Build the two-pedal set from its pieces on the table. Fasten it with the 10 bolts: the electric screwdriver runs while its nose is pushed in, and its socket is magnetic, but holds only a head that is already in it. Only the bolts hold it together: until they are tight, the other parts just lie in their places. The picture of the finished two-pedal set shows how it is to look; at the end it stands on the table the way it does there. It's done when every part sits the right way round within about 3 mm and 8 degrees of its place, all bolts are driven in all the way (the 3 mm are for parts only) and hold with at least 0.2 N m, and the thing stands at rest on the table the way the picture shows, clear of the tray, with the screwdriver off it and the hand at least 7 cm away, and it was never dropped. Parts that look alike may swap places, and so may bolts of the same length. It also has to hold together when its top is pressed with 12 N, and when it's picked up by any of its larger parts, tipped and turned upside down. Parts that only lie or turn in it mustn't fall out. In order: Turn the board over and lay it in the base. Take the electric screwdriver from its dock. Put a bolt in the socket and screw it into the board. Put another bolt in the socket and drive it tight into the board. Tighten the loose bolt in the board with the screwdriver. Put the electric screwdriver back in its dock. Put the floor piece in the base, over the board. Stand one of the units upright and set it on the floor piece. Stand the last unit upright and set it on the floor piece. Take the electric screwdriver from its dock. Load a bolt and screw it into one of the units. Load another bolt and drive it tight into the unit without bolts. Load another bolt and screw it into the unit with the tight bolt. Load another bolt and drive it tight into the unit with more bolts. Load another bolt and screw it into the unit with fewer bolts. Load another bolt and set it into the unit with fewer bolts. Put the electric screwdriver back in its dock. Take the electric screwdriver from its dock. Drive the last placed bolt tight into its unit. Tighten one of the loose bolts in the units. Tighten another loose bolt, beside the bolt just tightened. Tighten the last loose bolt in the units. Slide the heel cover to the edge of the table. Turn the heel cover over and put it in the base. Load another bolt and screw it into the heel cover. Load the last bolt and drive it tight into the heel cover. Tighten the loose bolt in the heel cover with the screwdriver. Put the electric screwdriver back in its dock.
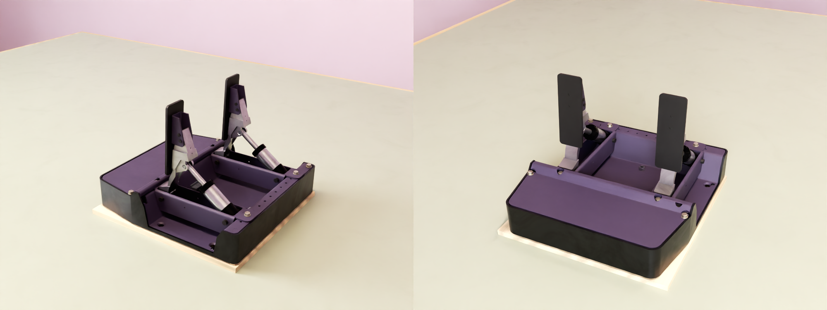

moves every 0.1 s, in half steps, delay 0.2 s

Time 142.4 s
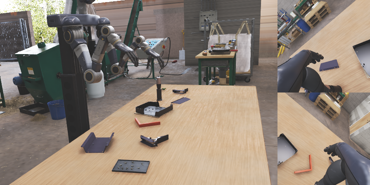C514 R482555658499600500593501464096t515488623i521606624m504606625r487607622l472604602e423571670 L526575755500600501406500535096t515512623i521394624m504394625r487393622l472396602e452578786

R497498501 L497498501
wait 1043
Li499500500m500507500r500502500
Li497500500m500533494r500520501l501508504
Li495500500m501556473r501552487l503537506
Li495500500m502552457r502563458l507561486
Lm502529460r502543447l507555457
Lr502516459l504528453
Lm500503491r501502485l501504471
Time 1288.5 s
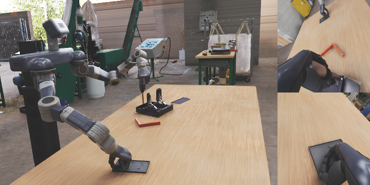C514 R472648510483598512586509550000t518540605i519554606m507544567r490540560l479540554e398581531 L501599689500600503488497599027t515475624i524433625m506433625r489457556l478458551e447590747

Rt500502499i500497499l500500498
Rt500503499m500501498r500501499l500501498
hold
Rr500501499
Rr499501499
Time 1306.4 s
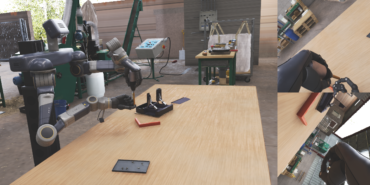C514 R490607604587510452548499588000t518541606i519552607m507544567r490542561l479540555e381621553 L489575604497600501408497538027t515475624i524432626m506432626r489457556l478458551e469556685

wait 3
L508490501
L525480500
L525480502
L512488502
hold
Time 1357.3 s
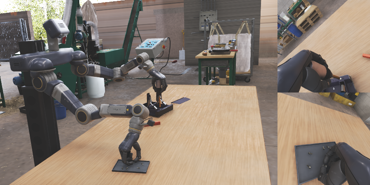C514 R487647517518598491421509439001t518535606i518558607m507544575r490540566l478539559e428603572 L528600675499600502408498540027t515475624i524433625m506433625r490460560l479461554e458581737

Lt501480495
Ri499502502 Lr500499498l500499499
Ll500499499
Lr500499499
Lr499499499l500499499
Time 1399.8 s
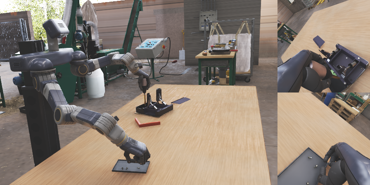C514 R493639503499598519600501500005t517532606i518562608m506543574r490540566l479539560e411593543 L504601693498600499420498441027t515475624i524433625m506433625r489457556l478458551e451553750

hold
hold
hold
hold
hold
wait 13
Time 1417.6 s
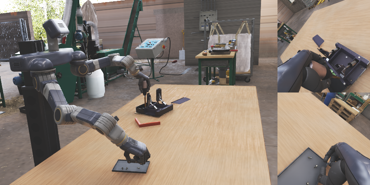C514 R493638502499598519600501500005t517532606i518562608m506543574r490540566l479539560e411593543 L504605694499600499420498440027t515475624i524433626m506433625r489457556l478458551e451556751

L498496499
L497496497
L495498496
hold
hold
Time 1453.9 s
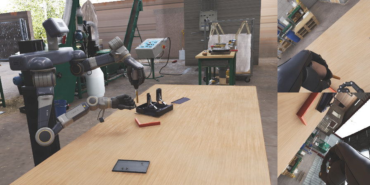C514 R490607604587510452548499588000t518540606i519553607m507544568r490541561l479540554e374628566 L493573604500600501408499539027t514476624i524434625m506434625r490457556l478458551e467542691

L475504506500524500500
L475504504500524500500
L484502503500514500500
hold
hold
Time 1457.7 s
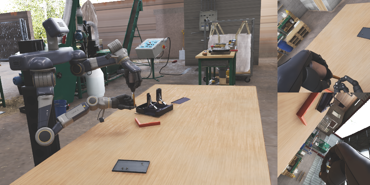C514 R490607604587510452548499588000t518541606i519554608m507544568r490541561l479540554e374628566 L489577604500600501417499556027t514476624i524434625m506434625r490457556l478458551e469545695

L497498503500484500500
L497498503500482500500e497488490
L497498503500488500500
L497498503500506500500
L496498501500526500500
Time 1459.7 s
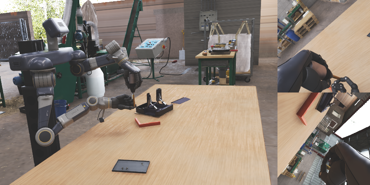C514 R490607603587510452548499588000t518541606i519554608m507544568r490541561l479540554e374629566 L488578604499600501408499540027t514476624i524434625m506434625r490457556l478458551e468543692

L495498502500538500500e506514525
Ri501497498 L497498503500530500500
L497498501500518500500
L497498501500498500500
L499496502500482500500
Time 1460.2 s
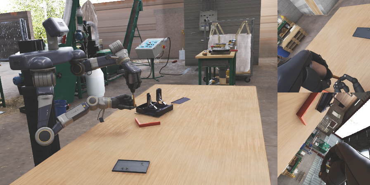C514 R490607604587510452548499588000t518541606i519554608m507544568r490541561l479540554e373628566 L488578605500600502424499565027t514476624i524434625m506434625r490457556l478458551e469546697

L497496501500478500500
L497496501500482500500
L499494502500490500500
L499492502
L497488501
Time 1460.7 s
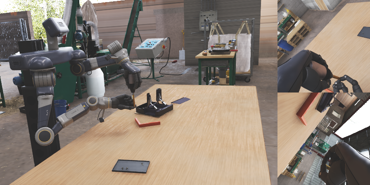C514 R490607604587510452548499588000t518540606i519553608m507544568r490541561l479540554e373628566 L488578604500600501416499554027t514476624i524434625m506434625r490457556l478458551e469545695

L497484503
L497484503t501480494
L501484503
Rt500502499i499500500 L508482501e497488497
L517482500
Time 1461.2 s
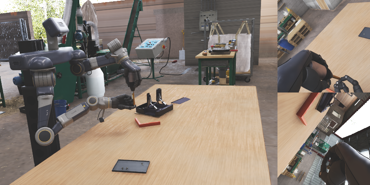C514 R490607604587510452548499588000t518541606i520552607m507544568r490541561l479540554e373628566 L488575605500600501416499554027t514476624i524434625m506434625r490457556l478458551e468544695

L493502502
Ri500499500
hold
hold
hold
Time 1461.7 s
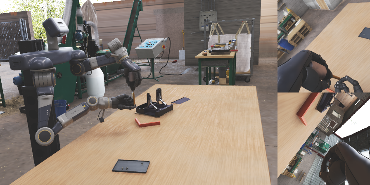C514 R490607604587510452548499588000t518542606i519552607m507544568r490541561l479540554e373628566 L489575605500600502416499554027t514476624i524434625m506434625r490457556l478458551e468543695

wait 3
L499494502
L513486498
L527478496
L520484498
hold
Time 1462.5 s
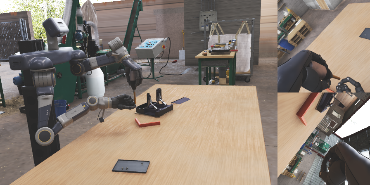C514 R490607604587510452548499588000t518542606i519552607m507544568r490541561l479540554e373628566 L492573604500600502416499554027t514476624i524434625m506434625r490457556l478458551e468543694

L497496501
hold
hold
hold
hold
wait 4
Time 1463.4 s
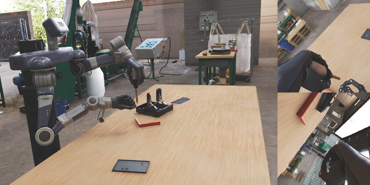C514 R490607604587510452548499588000t518542606i519552607m507544568r490541561l479540554e373628566 L493572604500600502416499554027t514476624i524434625m506434625r490457556l478458551e468542694

hold
hold
hold
hold
Lt502480495
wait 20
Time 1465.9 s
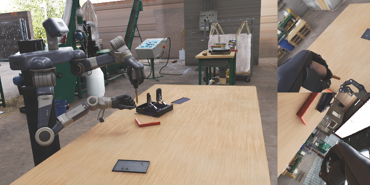C514 R490607604587510452548499588000t518542606i519552607m507544568r490541561l479540554e373628566 L493572604500600502416499554027t514476624i524434625m506434625r490457556l478458551e468542694

hold
hold
hold
hold
hold
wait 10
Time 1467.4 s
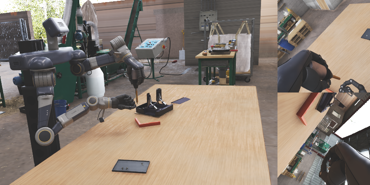C514 R490607604587510452548499588000t518542606i519552607m507544568r490541561l479540554e373628566 L493572604500600502416499554027t514476624i524434625m506434625r490457556l478458551e468542694

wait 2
Rt500504498i501497499 L502498511500498500500
Rt500508496i501494497m500500499r500500499 L512502527
Rt501510494i502491495m500500497r500501497l500501498 L526506547500498500500
Rt501510494 L537510566500496500500
Rt501511493m500500497r500501497l500501498 L543510578e502516568
Ri502491494m500501498l500501498 L544510581500496500500
Rm500501498r500501498 L545510583
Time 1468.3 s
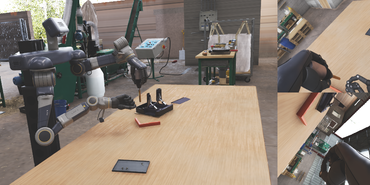C514 R490607603587510452548499588000t518542606i519552607m507544566r490542558l479541553e373628566 L498574613500600502415499552027t514476624i524434625m506434625r490457556l478458551e469545702

Ri502490494m500501498 L546514588500496500500e490522571
R498496499500502500500 L547516590500494500500
R497494497502504501500 L548516587e485520561
R500478483509516503500t501509494i501492495m500500501 L547514584500496500500
R503456461519534507500t500504497i500497498m500499505r500498504l500500502e549508530 L544512581500496500500
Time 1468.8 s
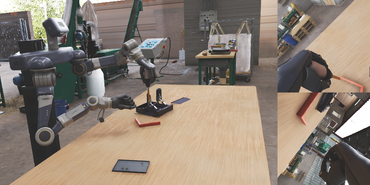C514 R491607603587510452549499587000t518542606i519552607m507545563r490543556l478542551e374628566 L511579636499600501413499548027t514476624i524434625m506434625r490457556l478458551e467550721

R504444451526546509500t500495500i499505500m500499509r500496506l501497505e580496515 L544512581500496500500
R504442446530548506500t500493500i497508500m499501508r500498505l501497507 L545512583500496500500
R504448446531548502500t500492501i498508501m499500506r500500503 L547512586500496500500e483516538
R503456448532548498500m500499504r500500502l500500504e590468495 L548512588500494500500
R503466448532550494500m500499501r500500502l500500502 L548514588501494498500e484514528
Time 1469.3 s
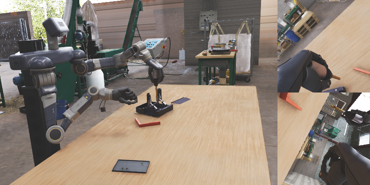C514 R491596591565528429576487564000t518538606i519557607m506545571r490540562l479539557e392625571 L525584662499600501411499545027t514476624i524434625m506434625r490457556l478458551e461557736

R506480445533550490500t500499500m500500501r500500502e566484506 L547514584500496500500
R505488442533548484500r500500502 L547508580501496498500e490506516
R502500446532548481500m500500501r500500502 L542514576
R501498448530548481500 L538508568501496498500
R501502448532546481500 L531514557500496500500
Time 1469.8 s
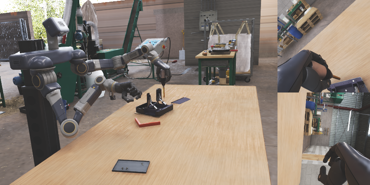C514 R492591577535548419593469522002t517534607i518559608m506544574r490540564l479539559e405622572 L538588683499600501409498541027t514476624i524434625m506434625r490457556l478458551e458560742

R502504446532546479500 L524522542
R502506446531546479500 L515534524e500514500
R502508446529546478500e528482503 L505540510
R502510446529544476500 L499542502
R500514445530544474500 L496530499
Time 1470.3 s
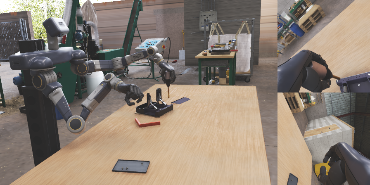C514 R493593562509569428581453465002t518534606i518560608m506544574r490540566l479539559e415617575 L546596697499600501408498540027t514476624i524434625m506434625r490457556l478458551e457565743

R499522447528544474500 L494514498
R499522447526544473500
R498524444527544471500
R498526444529544472500
R497526446529544472500
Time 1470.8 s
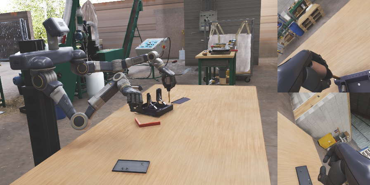C514 R493598549501584446549452427002t518534606i518560608m506544574r490540566l479539559e419614577 L546602698499600501408498540027t514476624i524434625m506434625r490457556l478458551e456567744

R497530446527544471500
R497534446526544473500
R497544448526544475500
R498552451525544477500
R499562449524542481500
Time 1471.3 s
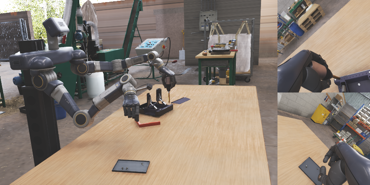C514 R494608534508595471498471404002t518534606i518560608m506544574r490540566l479539559e424610577 L546602698499600501408499540027t514476624i524434625m506434625r490457556l478458551e456567744

R497570446523540483500
R497578446524540485500
R499582449524542485500
R498574457522538486500
R497554467517528489500
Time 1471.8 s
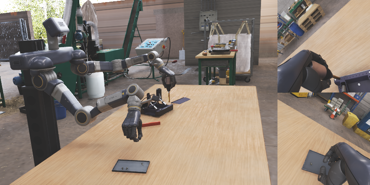C514 R494628521515598489457497410002t518534606i518560608m506544574r490540566l479539559e427604575 L546602698499600501408499540027t514476624i524434625m506434625r490457556l478458551e456567744

R496532480509518493500
R494512492
hold
hold
hold
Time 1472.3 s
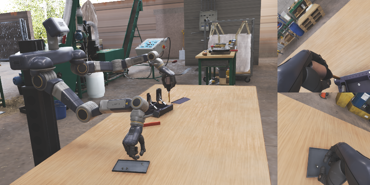C514 R494639515521598496441509420002t518534606i518560608m506544574r490540566l479539559e429600573 L546602697499600501408498540027t514476624i524434625m506434625r490457556l478458551e456567744

hold
hold
hold
hold
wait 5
Lt503479494
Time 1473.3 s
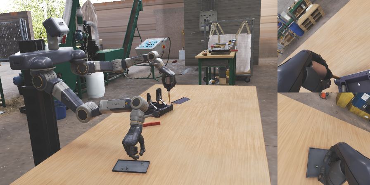C514 R494639515521598496441509420002t518534606i518560608m506544574r490540566l479539559e429601573 L546602697499600501408498540027t514476624i524434625m506434625r490457556l478458551e456567744

hold
hold
hold
Lt502479494m500508497
hold
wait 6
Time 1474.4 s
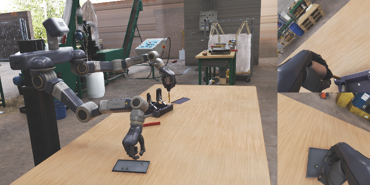C514 R494639515521598496441509420002t518534606i518560608m506544574r490540566l479539559e429601573 L546602697499600501408498540027t515476624i524434625m506434625r490457556l478458551e456567744

hold
Lt501480494
hold
hold
hold
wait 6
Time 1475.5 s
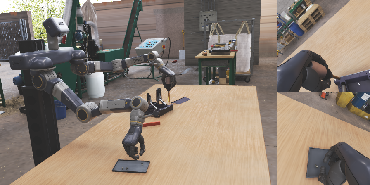C514 R494639515521598496441509420002t518534606i518560608m506544574r490540566l479539559e429601573 L546602697499600501408498540027t514476624i524434625m506434625r490457556l478458551e456567744

hold
hold
hold
hold
hold
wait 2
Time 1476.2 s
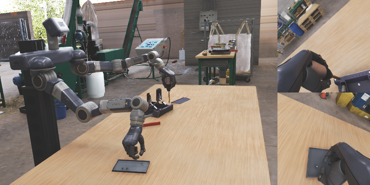C514 R494639515521598496441509420002t518534606i518560608m506544574r490540566l479539559e429601573 L546602697499600501408498540027t514476624i524434625m506434625r490457556l478458551e456567744

hold
hold
hold
hold
hold
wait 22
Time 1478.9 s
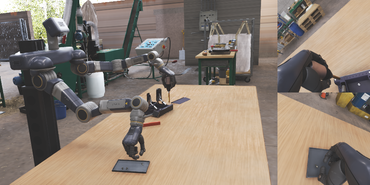C514 R494639515521598496441509420002t518534606i518560608m506544574r490540566l479539559e429601573 L546602697499600501408498540027t514476624i524434625m506434625r490457556l478458551e456567744

hold
hold
hold
hold
hold
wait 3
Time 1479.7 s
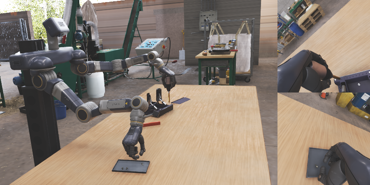C514 R494639515521598496441509420002t518534606i518560608m506544574r490540566l479539559e429601573 L546602697499600501408498540027t514476624i524434625m506434625r490457556l478458551e456567744

hold
hold
hold
hold
hold
hold
Lt502480494
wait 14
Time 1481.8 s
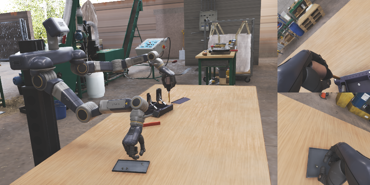C514 R494639515521598496441509420002t518534606i518560608m506544574r490540566l479539559e429601573 L546602697499600501408498540027t514476624i524434625m506434625r490457556l478458551e456567744

hold
hold
hold
hold
hold
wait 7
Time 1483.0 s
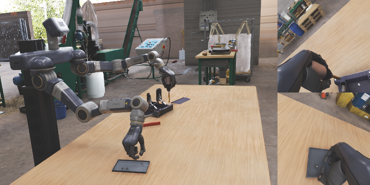C514 R494639515521598496441509420002t518534606i518560608m506544574r490540566l479539559e429601573 L546602697499600501408498540027t514476624i524434625m506434625r490457556l478458551e456567744

hold
hold
hold
hold
hold
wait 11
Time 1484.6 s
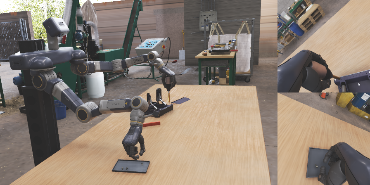C514 R494639515521598496441509420002t518534606i518560608m506544574r490540566l479539559e429601573 L546602697499600501408498540027t514476624i524434625m506434625r490457556l478458551e456567744

hold
hold
Lt502480495
hold
hold
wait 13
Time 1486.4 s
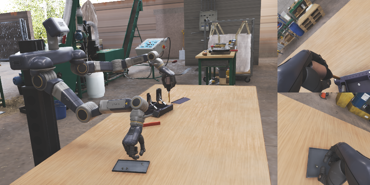C514 R494639515521598496441509420002t518534606i518560608m506544574r490540566l479539559e429601573 L546602697499600501408498540027t514476624i524434625m506434625r490457556l478458551e456567744

hold
hold
hold
hold
Li499509497
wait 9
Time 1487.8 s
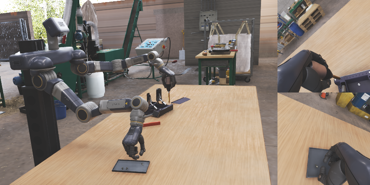C514 R494639515521598496441509420002t518534606i518560608m506544574r490540566l479539559e429601573 L546602697499600501408498540027t514476624i524434625m506434625r490457556l478458551e456567744

hold
hold
hold
hold
hold
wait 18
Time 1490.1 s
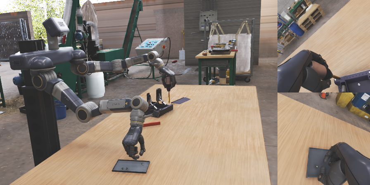C514 R494639515521598496441509420002t518534606i518560608m506544574r490540566l479539559e429601573 L546602697499600501408498540027t514476624i524434625m506434625r490457556l478458551e456567744

hold
hold
hold
Lt503480494
Lm499509497
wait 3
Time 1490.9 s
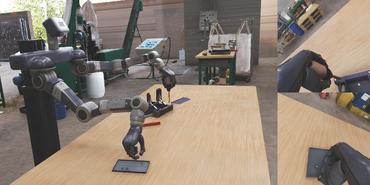C514 R494639515521598496441509420002t518534606i518560608m506544574r490540566l479539559e429601573 L546602697499600501408498540027t515476624i524434625m506434625r490457556l478458551e456567744

Lt501480495
hold
hold
hold
L494500498
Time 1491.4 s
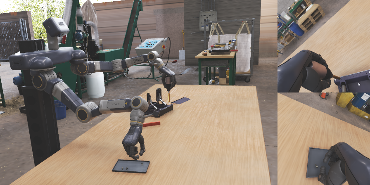C514 R494639515521598496441509420002t518534606i518560608m506544574r490540566l479539559e429601573 L546602697499600501408498540027t515476624i524434625m505434625r490457556l478458551e456567744

L492504497t501480494
L494506500
L496506501
L496504499
L496502499
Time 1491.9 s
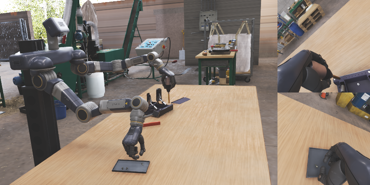C514 R494639515521598496441509420002t518534606i518560608m506544574r490540566l479539559e429601573 L546603697499600501408499540027t515475624i524434625m505434625r490457556l478458551e455568744

L496502499
L496502501
L496500501
L497500501
hold
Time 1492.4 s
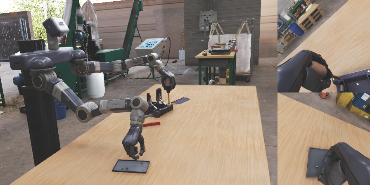C514 R494639515521598496441509420002t518534606i518560608m506544574r490540566l479539559e429601573 L545605697499600501408498540027t515475624i524434625m505434625r490457556l478458551e455569744

Li498510498
Lm501509497
hold
hold
hold
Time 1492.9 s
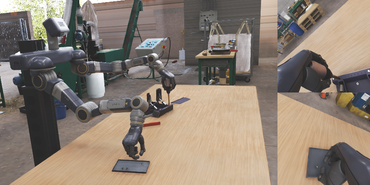C514 R494639515521598496441509420002t518534606i518560608m506544574r490540566l479539559e429601573 L545606697499600501408499540027t515475624i524434626m506434625r490457556l478458551e455569745

hold
hold
hold
hold
hold
